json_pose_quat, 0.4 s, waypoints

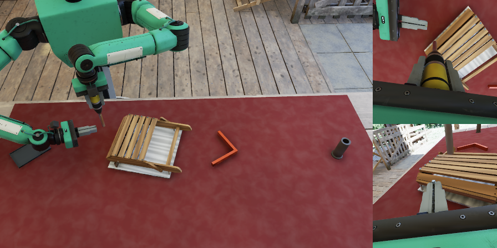R 504 -104 115, 2 99 -14, 100 -3 0, 2. L 540 -63 290, 1 0 -100, 3 100 0, 34. Base. Camera 1401 -93 1136, -58 27 -77, 41 91 1
{"right": {"position": [0.504, -0.104, 0.115], "rotation": [0.458, -0.542, -0.527, -0.468], "gripper": 0.002}, "left": {"position": [0.540, -0.063, 0.290], "rotation": [0.003, 0.014, 1.000, 0.002], "gripper": 0.034}, "base": [0.000, 0.000, 0.000]}

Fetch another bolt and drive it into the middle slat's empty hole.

{"right": {"position": [0.505, -0.089, 0.118], "rotation": [0.469, -0.534, -0.517, -0.478], "gripper": 0.000}, "left": {"position": [0.507, -0.081, 0.275], "rotation": [0.000, 0.014, 1.000, 0.001], "gripper": 0.000}}
